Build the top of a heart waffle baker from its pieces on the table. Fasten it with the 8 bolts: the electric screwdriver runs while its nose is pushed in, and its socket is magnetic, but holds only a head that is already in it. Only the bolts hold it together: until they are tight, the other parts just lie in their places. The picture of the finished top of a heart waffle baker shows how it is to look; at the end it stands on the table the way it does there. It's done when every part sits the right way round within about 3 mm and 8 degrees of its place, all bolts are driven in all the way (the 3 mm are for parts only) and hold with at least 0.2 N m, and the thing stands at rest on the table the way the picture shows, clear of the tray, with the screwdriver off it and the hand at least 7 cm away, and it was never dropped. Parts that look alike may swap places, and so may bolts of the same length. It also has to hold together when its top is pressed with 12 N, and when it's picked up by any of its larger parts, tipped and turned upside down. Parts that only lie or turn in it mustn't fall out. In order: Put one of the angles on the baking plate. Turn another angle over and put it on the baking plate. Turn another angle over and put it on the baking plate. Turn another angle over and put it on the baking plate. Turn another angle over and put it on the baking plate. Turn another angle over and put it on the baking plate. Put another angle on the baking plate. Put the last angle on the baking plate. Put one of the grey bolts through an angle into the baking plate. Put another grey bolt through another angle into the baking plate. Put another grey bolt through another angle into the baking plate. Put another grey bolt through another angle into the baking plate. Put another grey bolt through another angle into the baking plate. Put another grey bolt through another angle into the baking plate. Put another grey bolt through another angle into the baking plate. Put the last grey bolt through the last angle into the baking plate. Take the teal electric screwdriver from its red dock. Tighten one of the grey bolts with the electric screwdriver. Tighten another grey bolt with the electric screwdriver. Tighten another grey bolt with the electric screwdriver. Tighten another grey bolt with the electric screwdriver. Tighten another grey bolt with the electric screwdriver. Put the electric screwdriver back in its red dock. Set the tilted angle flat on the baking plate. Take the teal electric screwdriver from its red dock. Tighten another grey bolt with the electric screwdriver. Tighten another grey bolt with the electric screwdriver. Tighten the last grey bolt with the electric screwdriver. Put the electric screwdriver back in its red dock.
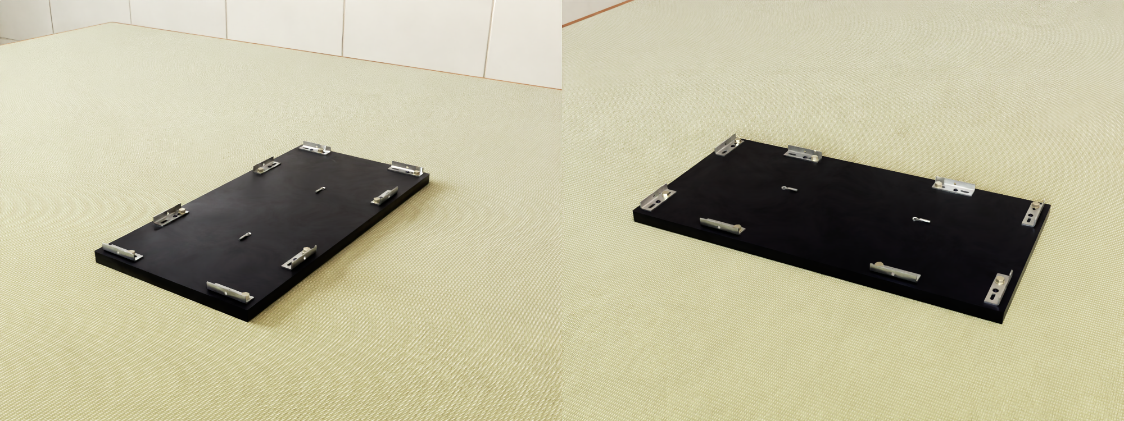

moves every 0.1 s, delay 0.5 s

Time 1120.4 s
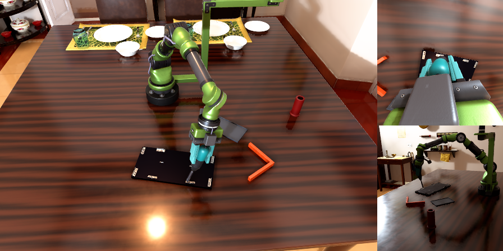C544 R508675391482594470406474476040e488604478

hold
hold
hold
hold
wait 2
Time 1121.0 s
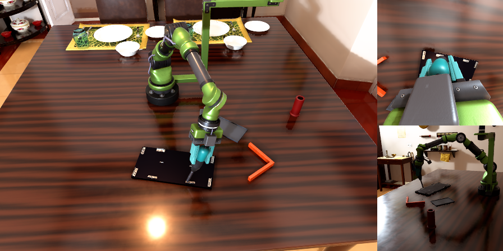C544 R508676391482594470406474476040e488604478

R500500500
hold
R499499501
R498499501
R497499500
R498500500
hold
R499500501
hold
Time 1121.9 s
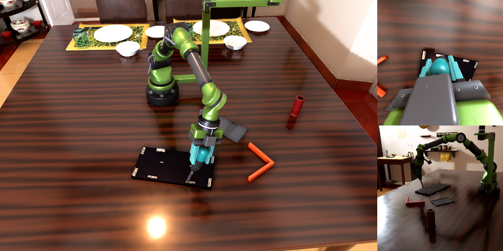C544 R507676391482594470406474476040e488604478

hold
hold
hold
hold
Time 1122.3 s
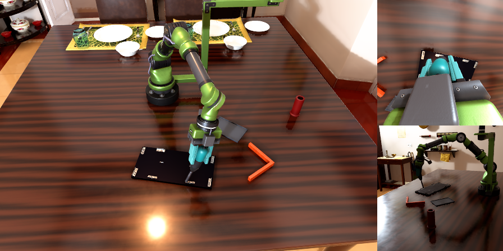C544 R507676391482594470406474476040e488604478

hold
Re505501501
hold
hold
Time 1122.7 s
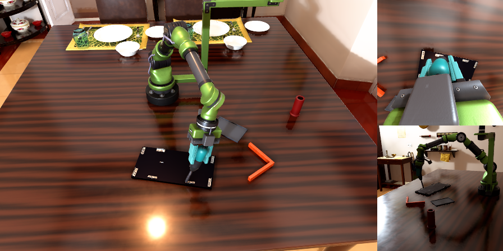C544 R506676391482594469406474476040e488604479

hold
R499499500500500499500
R496498501500500497500
R494497501499500494500
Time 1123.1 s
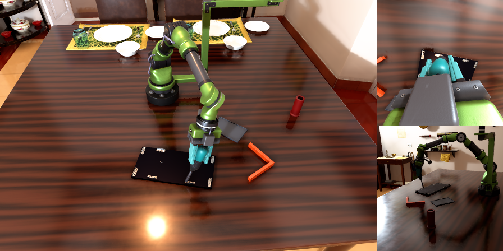C544 R506676391482594470406474476040e488604479

R492497501499500493500
R491497501499500492500
R491498502498500491500
R491499502498500491500
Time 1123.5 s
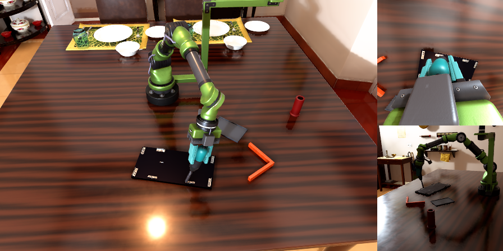C544 R506676391483594470406475476040e488604479

R492500502499500492500
R493500502500500492500
R495500502500500494500
R497500502500500496500
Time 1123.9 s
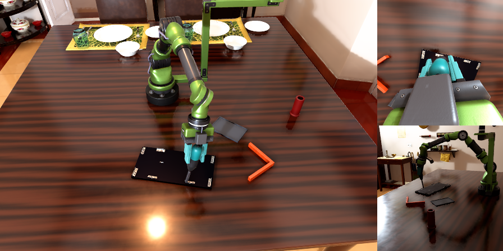C544 R503675392493595468404485476040e483600481

hold
R501499501
hold
R500499500
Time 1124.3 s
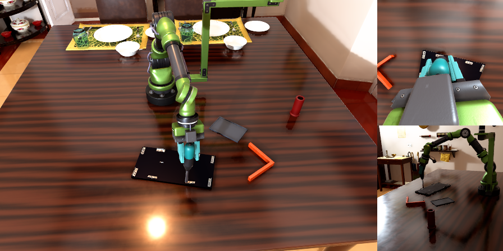C544 R499675393505594465403496476040e476597484

hold
hold
hold
hold
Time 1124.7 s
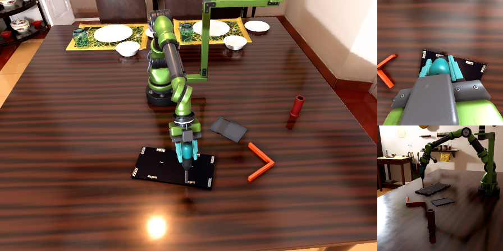C544 R498674393507593465403499476040e475596484

hold
hold
hold
hold
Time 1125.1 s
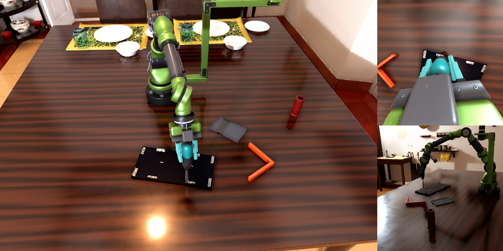C544 R498674393508593465403499476040e474596484

hold
hold
hold
hold
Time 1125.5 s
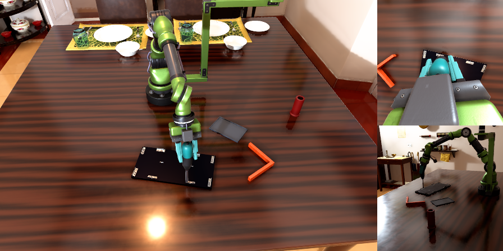C544 R498674393508593465403499476040e474596484

hold
hold
hold
hold
